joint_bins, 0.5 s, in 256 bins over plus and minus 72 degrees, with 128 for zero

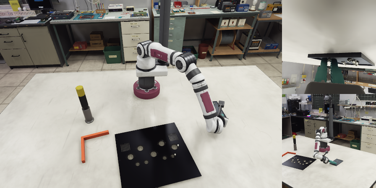R joints -31 76 65 24 97 6, 253 378 16, -71 49 -50, -57 -82 0, 6. Camera 883 -28 675, -78 -1 -62, 2 100 -3

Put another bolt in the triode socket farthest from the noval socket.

132 117 139 125 128 118 0
